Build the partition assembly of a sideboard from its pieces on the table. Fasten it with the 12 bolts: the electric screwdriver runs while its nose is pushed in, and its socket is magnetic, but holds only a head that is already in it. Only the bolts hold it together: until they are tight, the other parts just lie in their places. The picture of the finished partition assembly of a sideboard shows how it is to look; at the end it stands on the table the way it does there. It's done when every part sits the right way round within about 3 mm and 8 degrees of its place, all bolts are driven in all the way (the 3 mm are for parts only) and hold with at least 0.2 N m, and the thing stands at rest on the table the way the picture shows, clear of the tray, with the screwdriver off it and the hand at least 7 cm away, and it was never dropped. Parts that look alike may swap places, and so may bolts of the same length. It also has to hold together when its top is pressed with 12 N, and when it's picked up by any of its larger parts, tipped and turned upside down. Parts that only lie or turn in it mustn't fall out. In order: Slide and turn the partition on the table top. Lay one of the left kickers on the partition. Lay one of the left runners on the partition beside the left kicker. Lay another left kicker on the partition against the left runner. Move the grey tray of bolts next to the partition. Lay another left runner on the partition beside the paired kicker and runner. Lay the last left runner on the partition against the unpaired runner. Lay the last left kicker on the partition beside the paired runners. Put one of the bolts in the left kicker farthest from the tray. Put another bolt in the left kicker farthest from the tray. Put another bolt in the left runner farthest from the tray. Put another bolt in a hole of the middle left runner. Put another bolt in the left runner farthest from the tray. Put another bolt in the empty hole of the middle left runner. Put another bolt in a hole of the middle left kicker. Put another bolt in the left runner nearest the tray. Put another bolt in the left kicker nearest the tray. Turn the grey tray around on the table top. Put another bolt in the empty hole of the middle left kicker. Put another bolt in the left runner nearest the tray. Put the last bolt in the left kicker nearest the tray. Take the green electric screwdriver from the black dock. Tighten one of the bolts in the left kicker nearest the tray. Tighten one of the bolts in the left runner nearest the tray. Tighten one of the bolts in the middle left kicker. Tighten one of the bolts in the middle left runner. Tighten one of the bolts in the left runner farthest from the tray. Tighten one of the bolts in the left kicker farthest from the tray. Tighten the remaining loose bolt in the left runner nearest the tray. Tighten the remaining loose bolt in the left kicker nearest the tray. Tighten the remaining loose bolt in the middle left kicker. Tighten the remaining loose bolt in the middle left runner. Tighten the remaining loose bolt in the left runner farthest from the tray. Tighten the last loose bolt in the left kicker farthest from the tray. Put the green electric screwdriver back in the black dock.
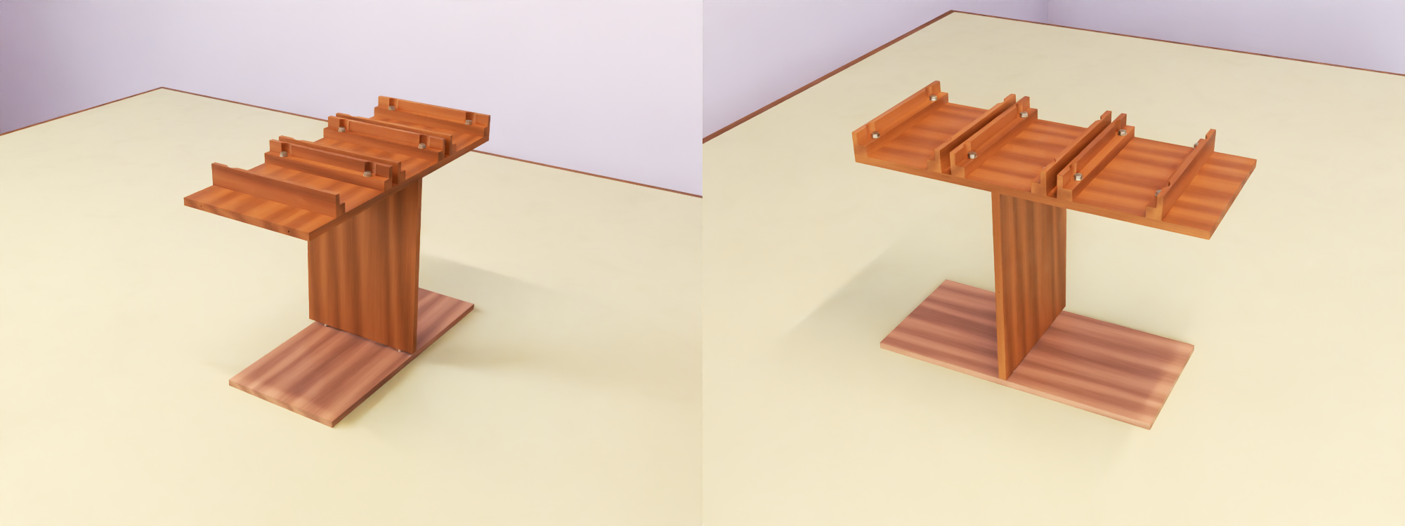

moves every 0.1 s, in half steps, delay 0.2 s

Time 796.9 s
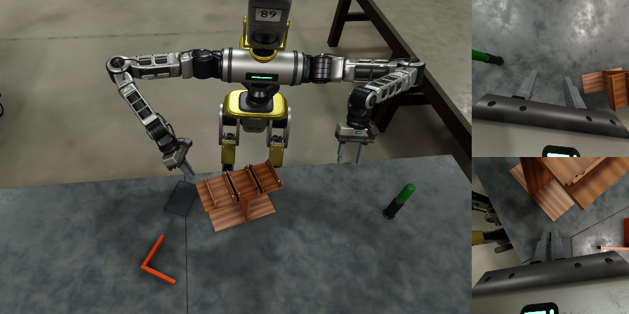C553 R468744417545584471485476404006e402685491 L599710406498591458400500505050e656670474

R519424493499486545500
R527434496499486545500
R543454493501486546500
R561474489503486545500e582430391
R576488489505486544500
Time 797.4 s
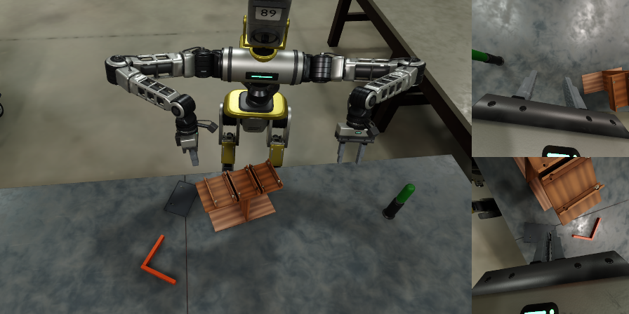C553 R474723415510596472508471405006e408672474 L599710406498591458400500505050e656669474

R586496491507486543500
R589502492509486542500
R583508492510486540500
R566518491509488533500
R548528493507492523500
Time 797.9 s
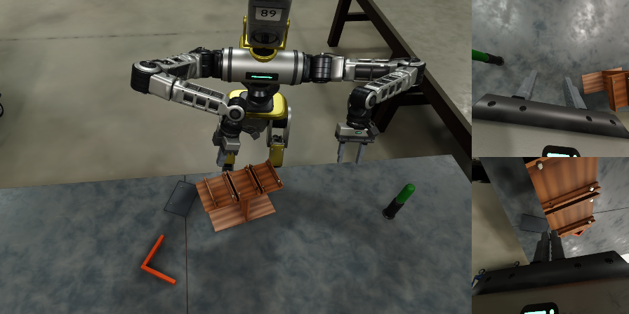C553 R496721412473593477530486406006e438657445 L599710406498591458400500505050e656669474

R527534496504494514500
R510532498503496505500e528510489
R502526499501498502500
R500516500
R500508500
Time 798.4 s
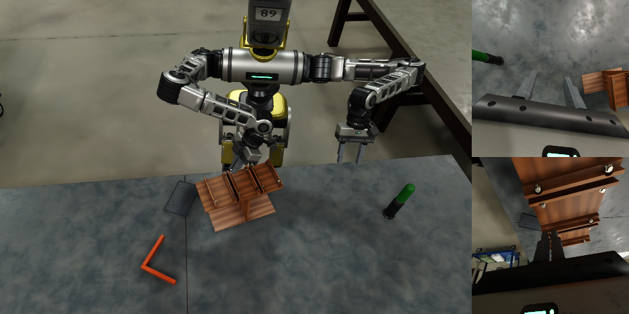C553 R504729411459589480537496407006e459658436 L599710406498591458400500505050e656669474

R500504500
hold
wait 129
R500502500
R499504498
R499506498
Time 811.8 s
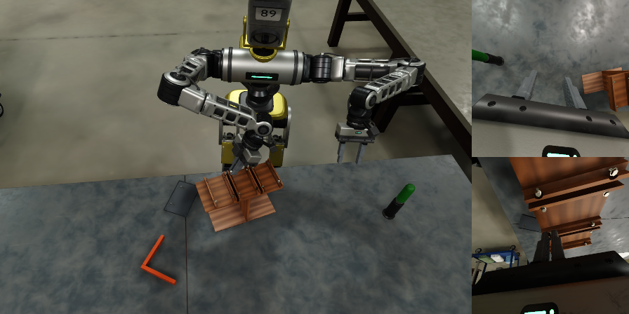C553 R505730411459589480537496407006e460659435 L599710406498591458400500505050e656669474

R499506498
R500506500
hold
hold
hold
